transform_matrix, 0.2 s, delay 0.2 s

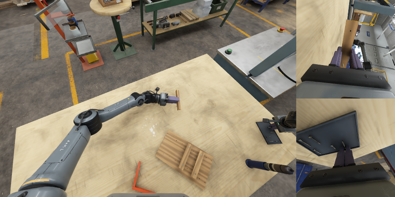R 344 -864 20, -3 -41 -91, 100 -6 -1, 6. L 514 -198 88, -4 -99 -13, -1 -13 99, 28. Base. Head 0 64. Camera 222 0 717, 44 0 -90, 0 -100 0
right matrix: 0.050 0.998 -0.034 0.344 0.910 -0.060 -0.410 -0.864 -0.412 -0.011 -0.911 0.020; gripper: 0.006
left matrix: 0.999 -0.005 -0.036 0.514 -0.037 -0.133 -0.990 -0.198 0.000 0.991 -0.133 0.088; gripper: 0.028
base: 0.000 0.000 0.000
head: 0.002 1.118

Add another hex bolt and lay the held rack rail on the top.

right matrix: 0.049 0.998 -0.037 0.342 0.909 -0.060 -0.412 -0.863 -0.414 -0.014 -0.910 0.020; gripper: 0.000
left matrix: 0.999 -0.005 -0.037 0.514 -0.037 -0.134 -0.990 -0.197 0.000 0.991 -0.134 0.088; gripper: 0.000
head: 0.004 1.118
